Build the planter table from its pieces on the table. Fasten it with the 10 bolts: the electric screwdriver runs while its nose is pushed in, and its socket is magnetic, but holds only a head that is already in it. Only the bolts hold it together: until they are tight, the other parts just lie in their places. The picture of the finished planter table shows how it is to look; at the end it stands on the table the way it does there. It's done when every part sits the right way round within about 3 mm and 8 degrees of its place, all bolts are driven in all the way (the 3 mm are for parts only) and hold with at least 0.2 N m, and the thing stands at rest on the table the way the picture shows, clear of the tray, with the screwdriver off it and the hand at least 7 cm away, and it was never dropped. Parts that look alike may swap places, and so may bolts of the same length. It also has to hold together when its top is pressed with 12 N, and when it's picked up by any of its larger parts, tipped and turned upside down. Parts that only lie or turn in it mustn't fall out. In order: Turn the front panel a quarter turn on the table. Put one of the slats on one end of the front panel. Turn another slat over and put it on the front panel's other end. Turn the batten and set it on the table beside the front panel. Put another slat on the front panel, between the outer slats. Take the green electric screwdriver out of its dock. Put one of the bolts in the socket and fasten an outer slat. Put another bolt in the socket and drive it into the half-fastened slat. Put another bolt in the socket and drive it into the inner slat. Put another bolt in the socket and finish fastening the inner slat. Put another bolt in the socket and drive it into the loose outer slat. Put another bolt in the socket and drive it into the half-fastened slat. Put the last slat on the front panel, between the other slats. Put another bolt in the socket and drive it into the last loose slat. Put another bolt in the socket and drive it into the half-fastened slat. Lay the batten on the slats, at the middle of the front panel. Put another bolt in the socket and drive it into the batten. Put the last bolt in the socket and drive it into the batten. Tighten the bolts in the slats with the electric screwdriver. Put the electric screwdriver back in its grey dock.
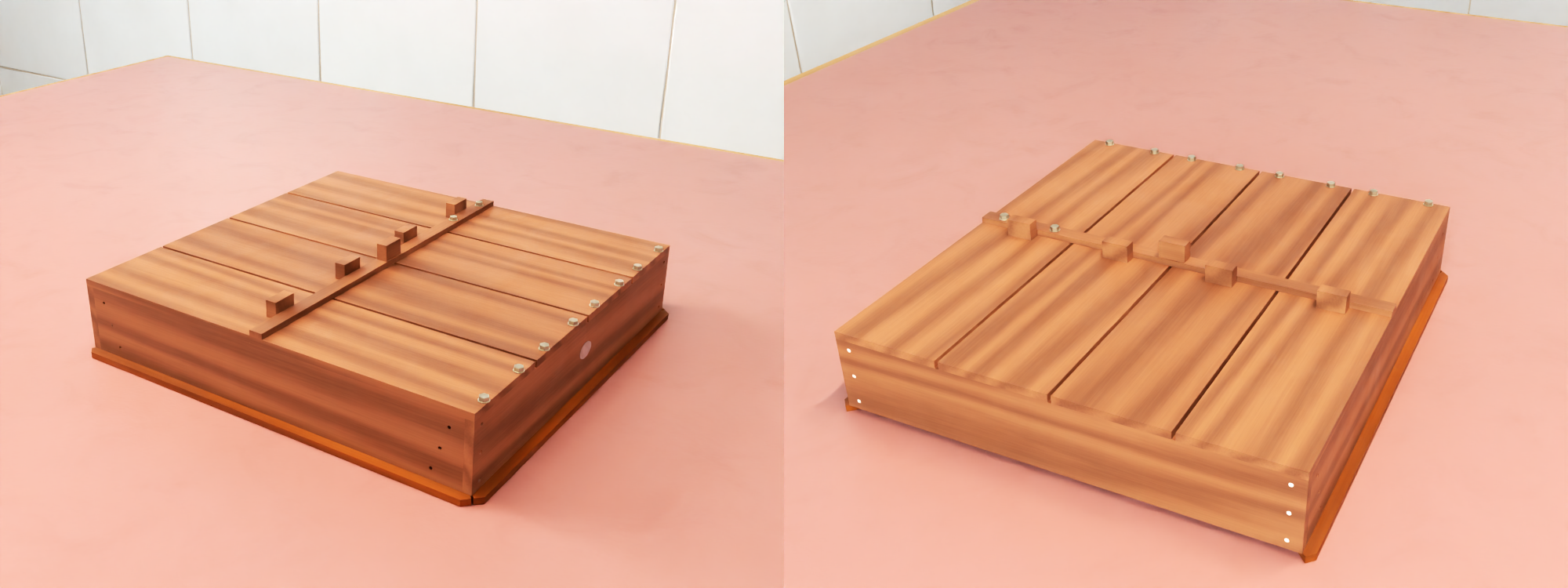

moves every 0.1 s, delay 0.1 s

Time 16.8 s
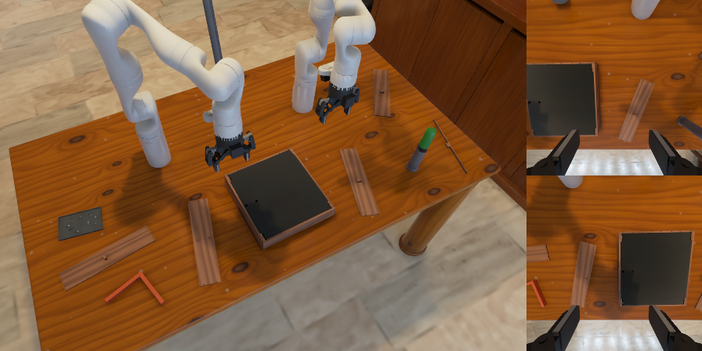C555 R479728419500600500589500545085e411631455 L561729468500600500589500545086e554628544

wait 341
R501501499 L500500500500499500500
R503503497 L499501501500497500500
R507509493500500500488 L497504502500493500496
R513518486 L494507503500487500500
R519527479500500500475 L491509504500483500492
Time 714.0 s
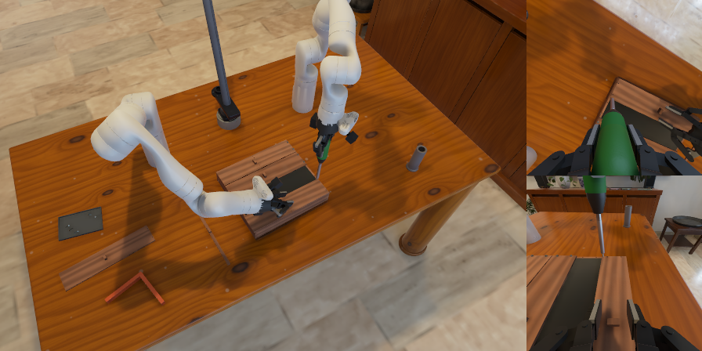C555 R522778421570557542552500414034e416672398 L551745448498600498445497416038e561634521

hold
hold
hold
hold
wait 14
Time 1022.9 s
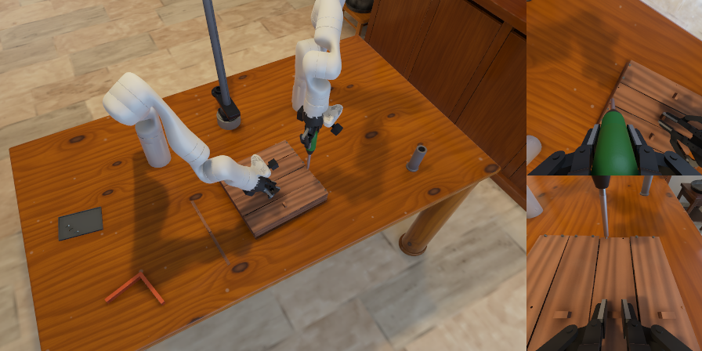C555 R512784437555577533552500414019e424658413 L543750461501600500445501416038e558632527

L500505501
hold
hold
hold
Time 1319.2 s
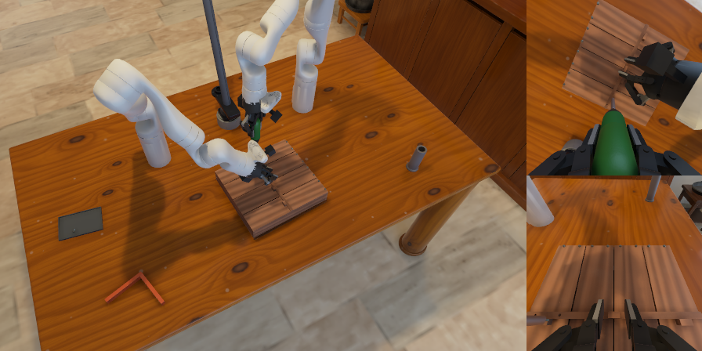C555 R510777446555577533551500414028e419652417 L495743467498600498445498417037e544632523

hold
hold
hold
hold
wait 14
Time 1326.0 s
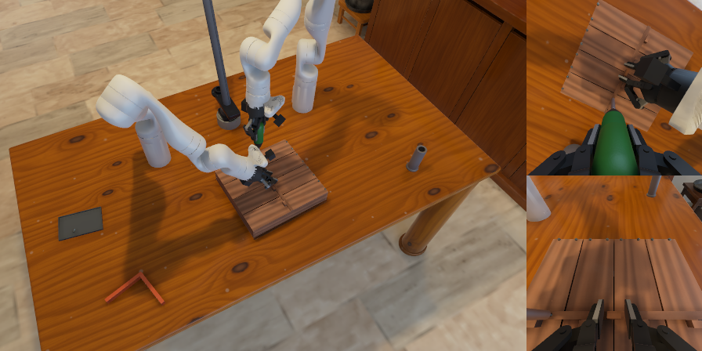C555 R510783446555577533551500414028e420658411 L498746466499600498445498417037e545633521

L500499500
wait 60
L498500499501500499500
L496502498502500497500
L496503498502500497500
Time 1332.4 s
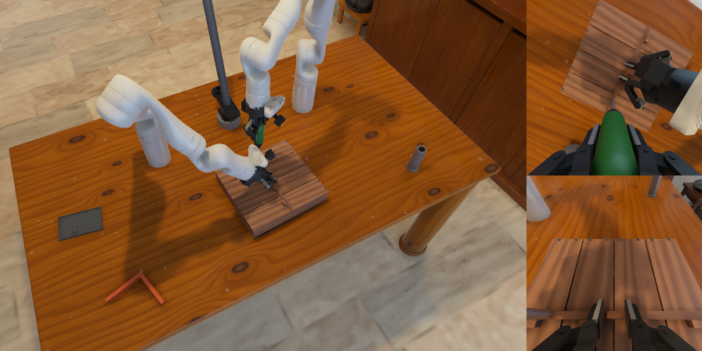C555 R510783446555577533551500414028e420658411 L497746465499600499445498417037e545633521

L498503499
L500505500
L500509500
L500509500
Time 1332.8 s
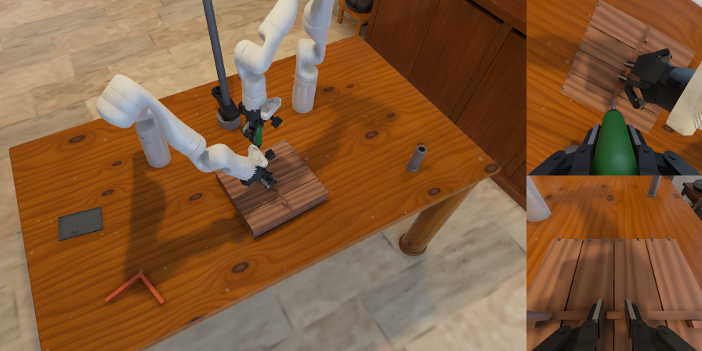C555 R510783446555577533551500414028e420658411 L496747465502600500445501417037e543634518

L501508500
hold
L501508501
hold
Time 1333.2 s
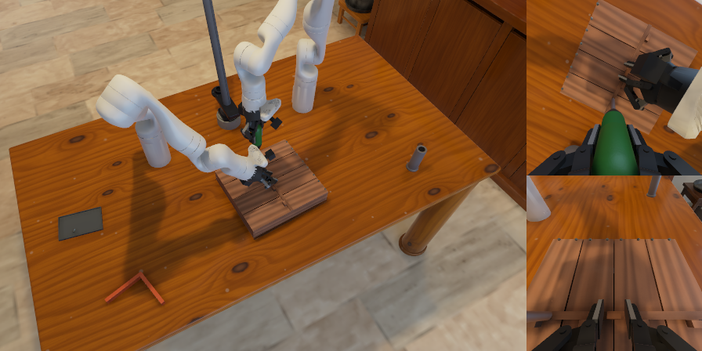C555 R510783446555577533551500414028e420658411 L496748465502600501445501417037e542635517

hold
hold
hold
hold
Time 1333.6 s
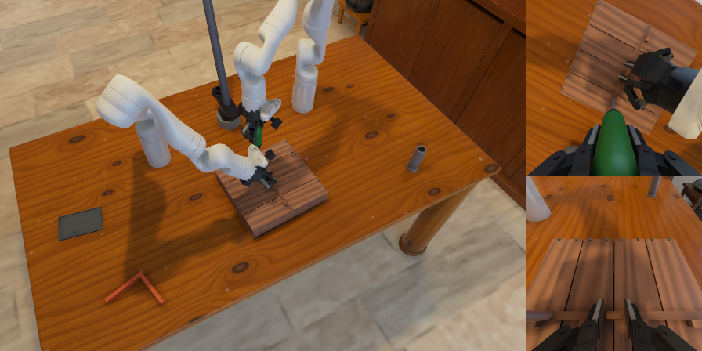C555 R510783446555577533551500414028e420658411 L496748465502600500445501417037e542635517

hold
L501508501
hold
hold
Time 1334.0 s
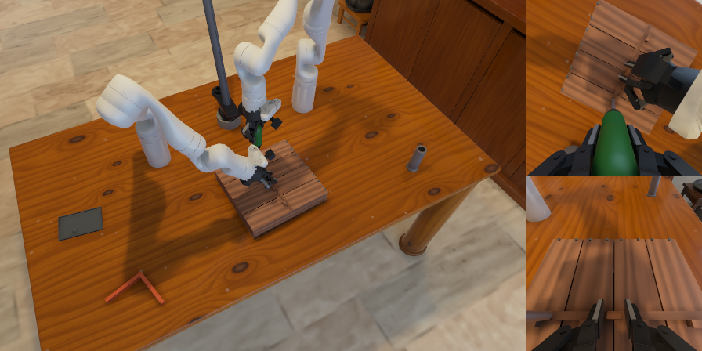C555 R510783446555577533551500414028e420658411 L496748465502600500445501416037e542635517

hold
hold
L500508500
hold
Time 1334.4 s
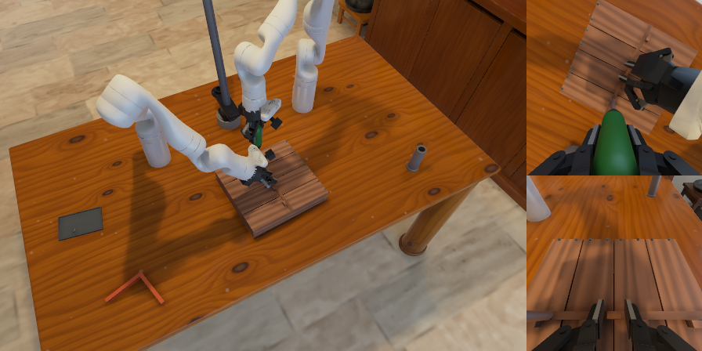C555 R510783446555577533551500414028e420658411 L496748465502600500445501416037e542635517

hold
L500508501
hold
L500509501
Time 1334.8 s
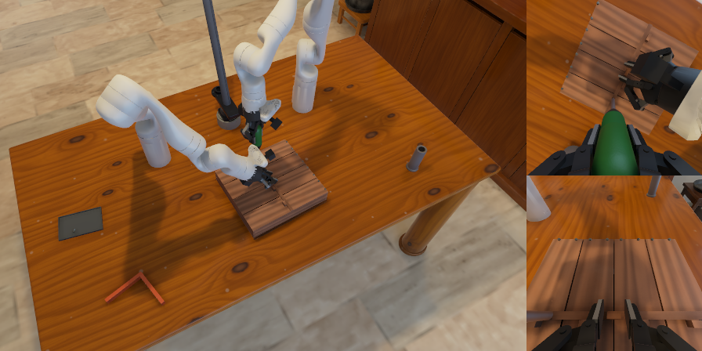C555 R510783446555577533551500414028e420658411 L496748465502600500445502416037e542635517

hold
hold
hold
hold
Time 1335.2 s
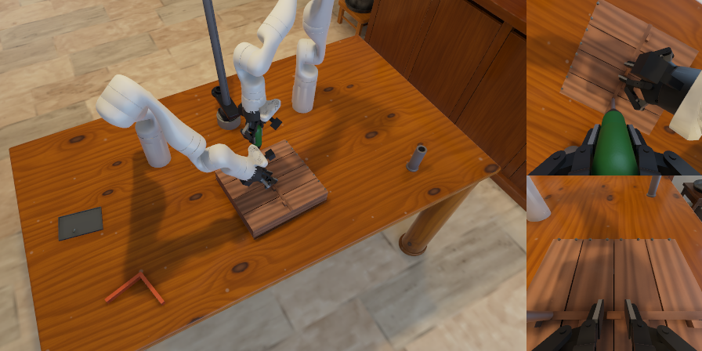C555 R510783446555577533551500414028e420658411 L496749465502600500445502416037e542635517

hold
hold
hold
hold
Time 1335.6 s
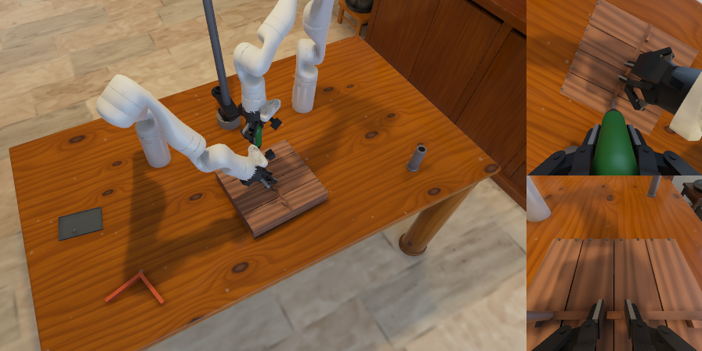C555 R510783446555577533551500414028e420658411 L496749465502600500445502416037e542635517

hold
hold
hold
L500508501
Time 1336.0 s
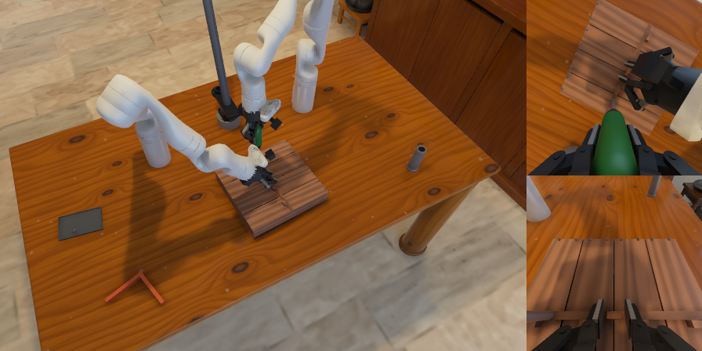C555 R510783446555577533551500414028e420658411 L496749465502600500445502416037e542635517

hold
hold
L500508501
hold
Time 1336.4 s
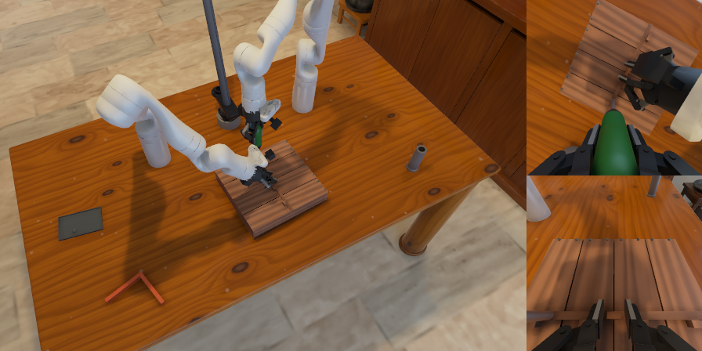C555 R510783446555577533551500414028e420658411 L496749465502600500445502416037e542635517

hold
L501508501
hold
L500506501
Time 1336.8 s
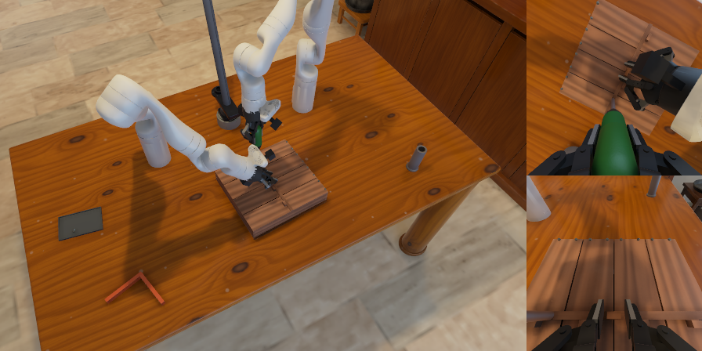C555 R510783446555577533551500414028e420658411 L496749465502600500445502417037e542635517

L500503501
L500500501
L499499501
L500499501
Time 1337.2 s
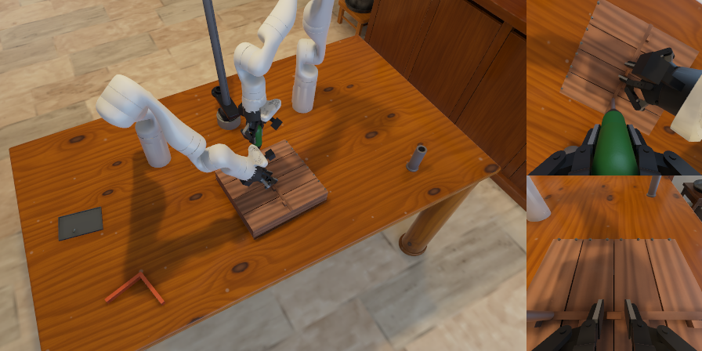C555 R510783446555577533551500414028e420658411 L496749465502600500445501416037e542635517

L500499501
hold
hold
hold
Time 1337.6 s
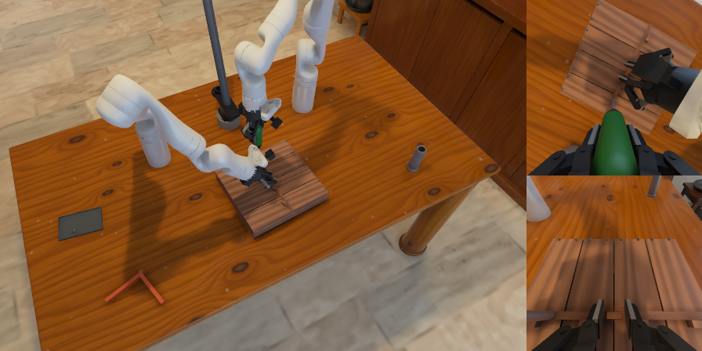C555 R510783446555577533551500414028e420658411 L496748465502600500445501416037e543634518

hold
hold
hold
hold
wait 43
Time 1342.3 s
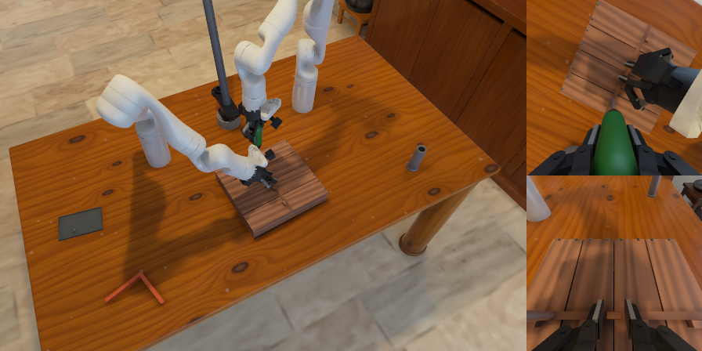C555 R510783446555577533551500414028e420658411 L496748465502600500445501417037e542634518

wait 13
L499499500
R500500500500500500503
R500500500500500500503 L500497500
R500500500500500500503 L500495501
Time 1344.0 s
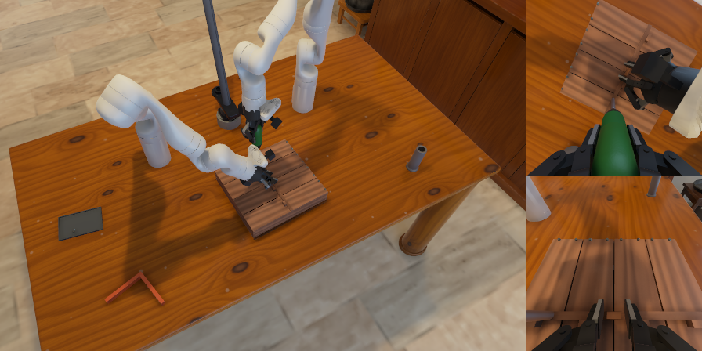C555 R510783446555577533551500414028e420658411 L496748465502600500445501417037e542634518

R500500500500500500495 L500490501
L500484500
L505478497
R499500500 L509471495
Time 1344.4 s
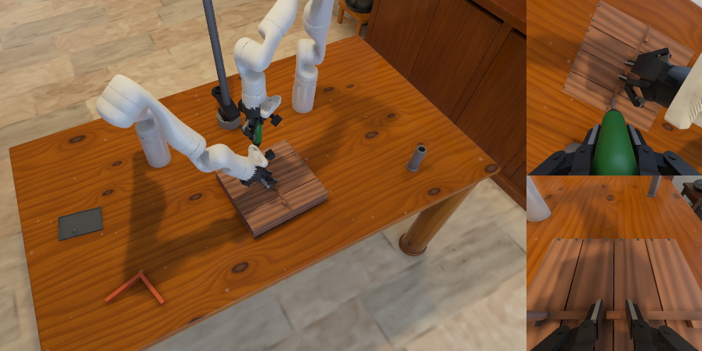C555 R510783446555577533551500414026e420658411 L496745465502600500445501417037e543634519

R499498500 L519469490e512496510
R500496500 L531472483499500501500
R501490500 L538478479499500502500
R500484501 L536483480
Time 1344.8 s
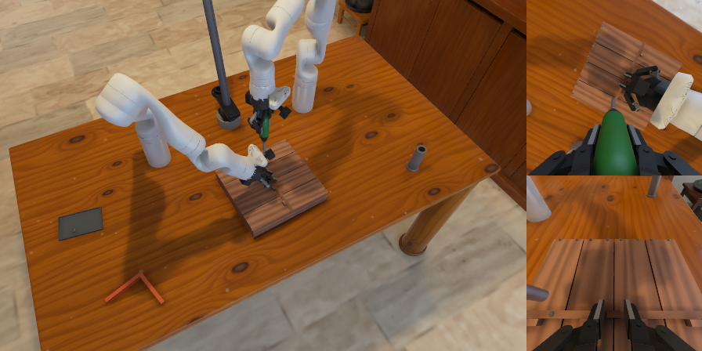C555 R510782446555577533551500414026e420657412 L504733461501600499445500417037e547632524

R498481499500501501500 L528490486500499501500
R494482498501502502503 L516494492
R483485495502505504503 L507497497
R469492492504508506497
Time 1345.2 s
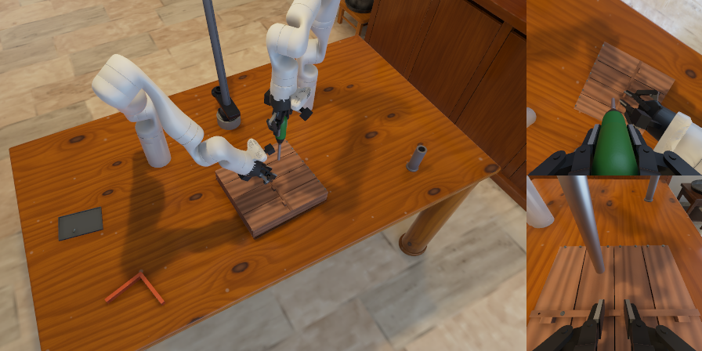C555 R508775446555577532550501413026e418649421 L516728455498600499445498416037e551632525

R460498486506512509500
R458502481508515511493
R460503472508517513500
R464505463508519514500 L500499500
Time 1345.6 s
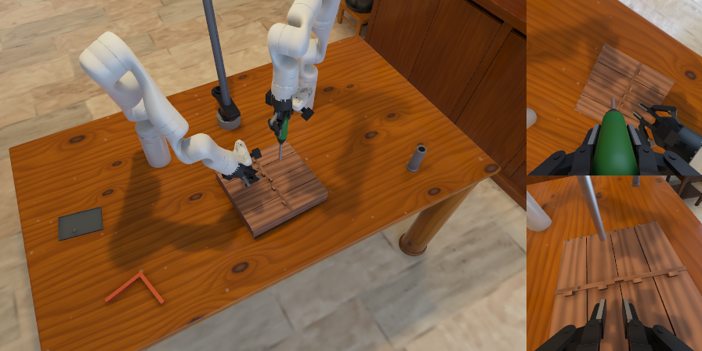C555 R493773441550581530533514407023e412642430 L516727454499600499445498416037e551632525

R467504457508519513500
R467504456507518513497
R465504457506517512500e506501500
R464505460505515511500
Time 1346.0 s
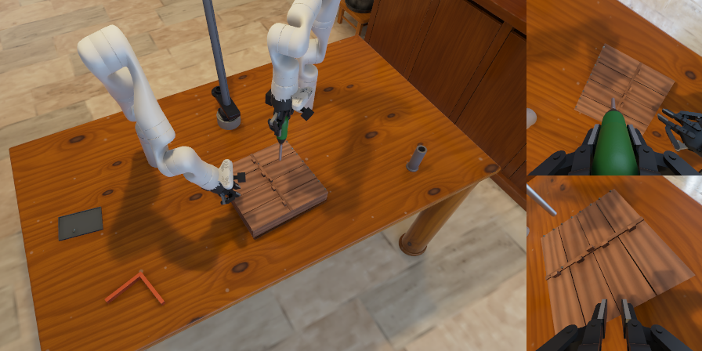C555 R478774424543587526502528404020e412640433 L516727454499600499445498416037e551632525

R462506462504514510500
R460505464503514509500
R457504466503513508500
R456502469503512507503
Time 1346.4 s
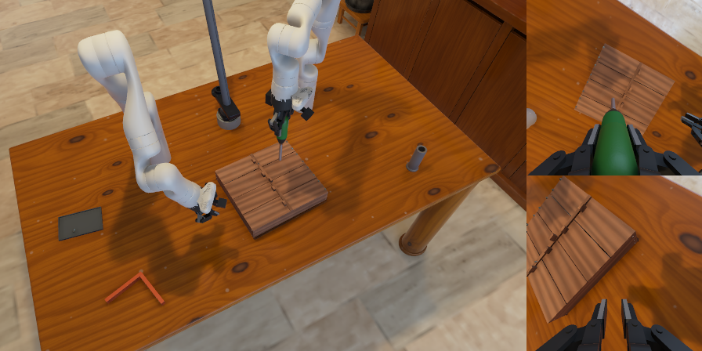C555 R461775408536590524476533409019e412641432 L516727454499600499445498416037e551632525

R454502472503512507503
R452502476502512507495
R450502478502512507500
R449502479502511506493
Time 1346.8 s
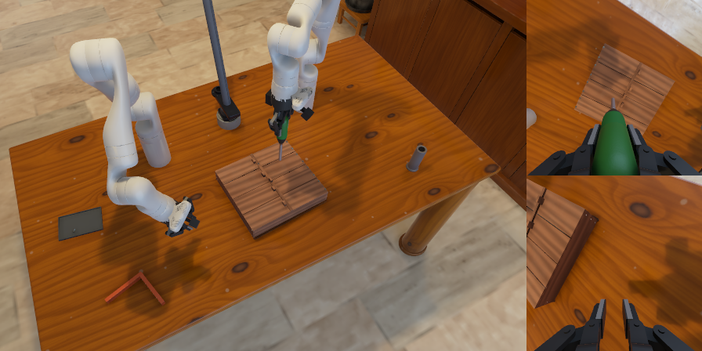C555 R441776396531593521457533416022e407642429 L516727454499600499445498416037e551632525

R449502482502511506500
R448503487502511506500
R447502490501511506500e492502496
R447502492501512506500
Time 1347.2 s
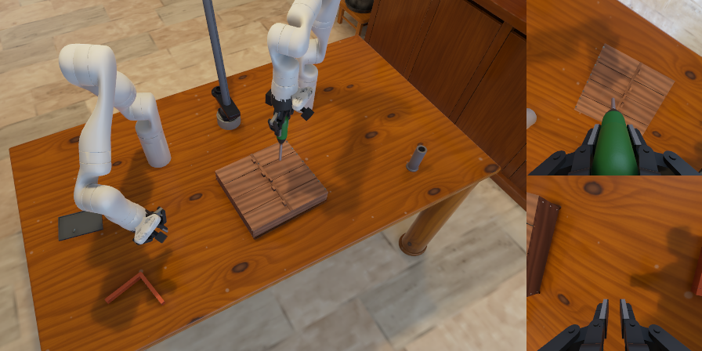C555 R418777388526595519440531426015e402644426 L516727454499600499445498416037e551632525

R448501494501512506503
R448502497501512507503
R448502500501512507503
R448502503501513506497
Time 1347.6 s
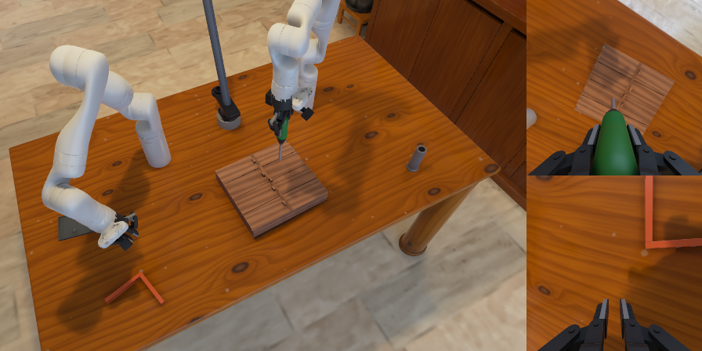C555 R395777386521596517425526439015e397644424 L516727454499600499445498416037e551632525

R446502506501514506500
R448502508500514507494
R449503512500515507500
R449503517500516507500
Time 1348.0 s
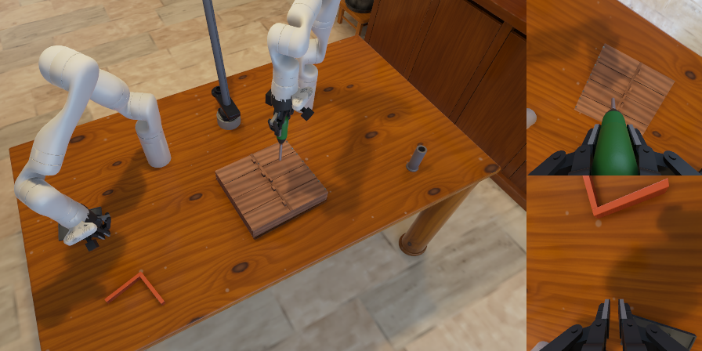C555 R372778388515598514412520456011e391645424 L516727454499600499445498416037e551632525

R450503521499518508500
R452502524499520508500
R456503524499520508503
R461506522498519508500
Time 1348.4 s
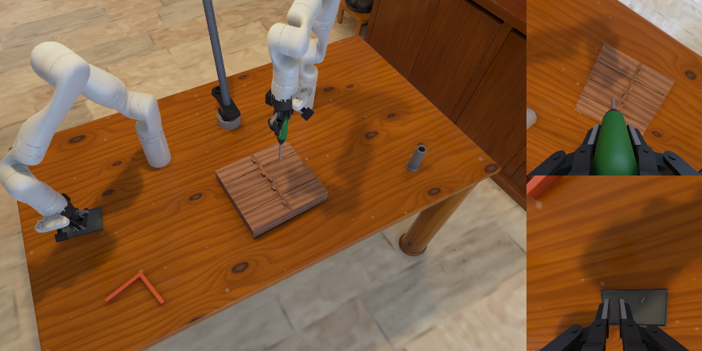C555 R351780397508599510402510482011e385645426 L516727454499600499445498416037e551632525

R473513517498515507500
R484521510499509504497
R495526504500504502500
R499525501e495513484
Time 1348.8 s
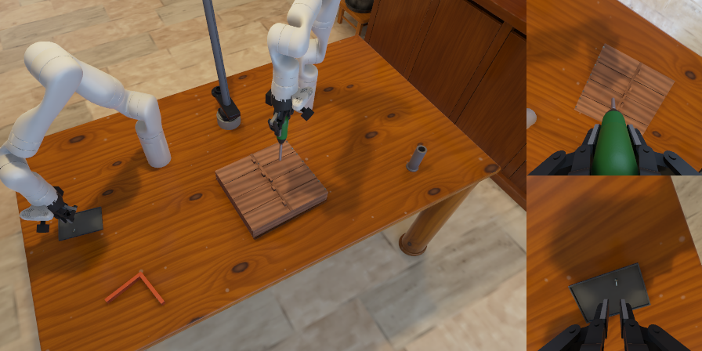C555 R338785405501600507400501504013e381646425 L516727454499600499445498416037e551632525

R500519500
R500511499
R500504499
hold
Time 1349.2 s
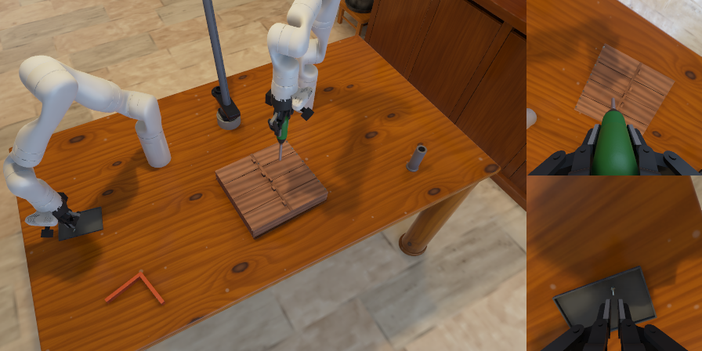C555 R338793405500600507400500505008e379650420 L516727454499600499445498416037e551632525

R500500500
hold
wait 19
R500502500500498500500
R500505500500497500500
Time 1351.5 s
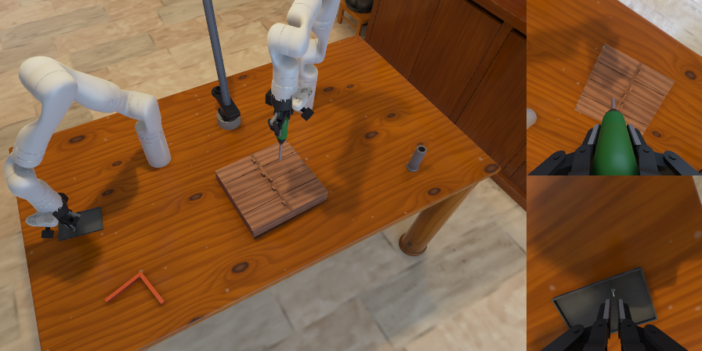C555 R338794405500600507400500505008e379650420 L516727454499600499445498416037e551632525

R501509501500496500500
R501509501500496500500
R500508501500497500500
R499506500
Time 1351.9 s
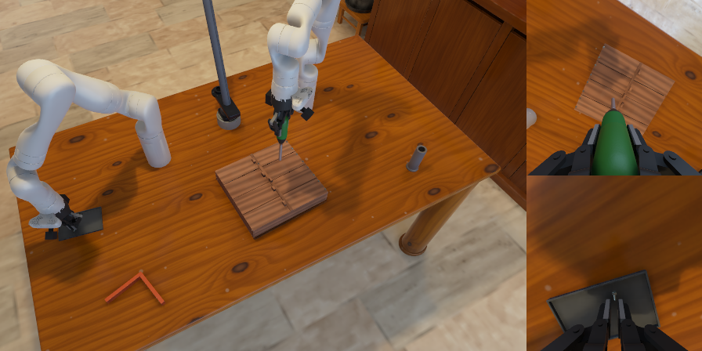C555 R338797405500600507400500499008e377652418 L516727454499600499445498416037e551632525

hold
R500501500
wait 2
R500500500500500500495
hold
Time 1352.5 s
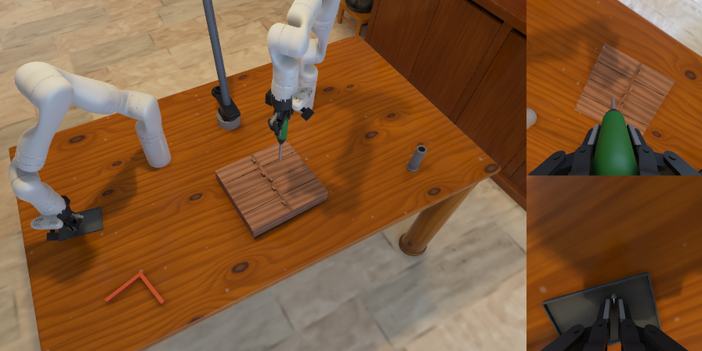C555 R338799405500600507400500499008e376653418 L516727454499600499445498416037e551632525

hold
R500500500500500500490
hold
R500501500
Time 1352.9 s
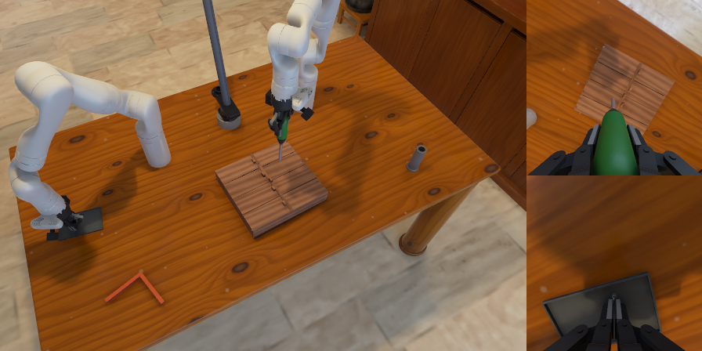C555 R338798405500600507400500499002e376653418 L516727454499600499445498416037e551632525

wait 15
R500500500
R500498501
R500491501
R500481500
R503474500500497499500
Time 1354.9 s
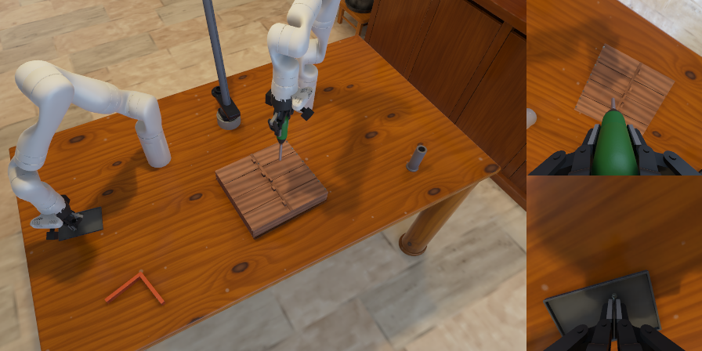C555 R338797406500600507400500499002e377652419 L516727454499600499445498416037e551632525

R510473502502491498500
R520477505504483496500
R532484508505475493500
R540489511506469491500
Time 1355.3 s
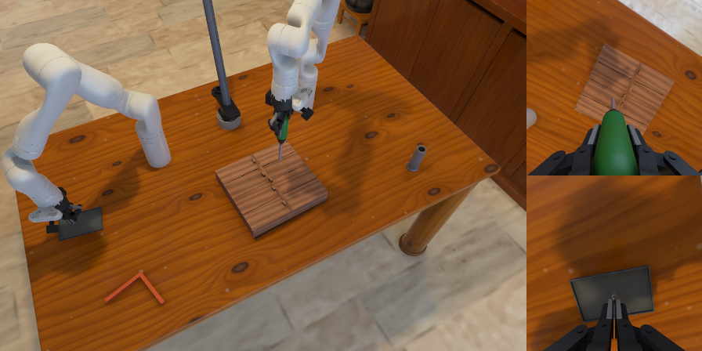C555 R342786406502600509401503485002e382645426 L516727454499600499445498416037e551632525

R545491512506466490500
R546491512505465488500
R545491512504465487500
R544492512504465486500e504497505
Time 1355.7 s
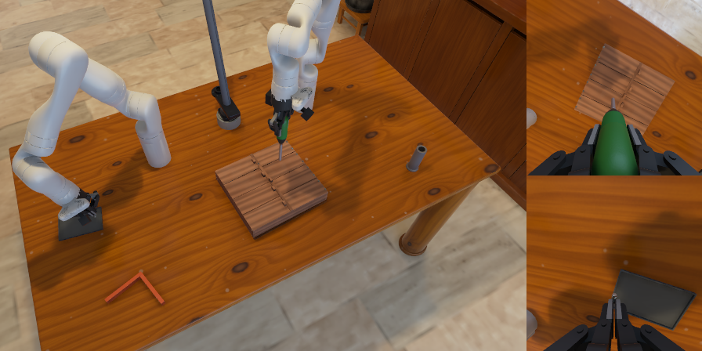C555 R361781411509598520422519441002e385641431 L516727454499600499445498416037e551632525

R545492511503466484500
R546492511502466483500
R544492510501467483500
R544492510501468482500
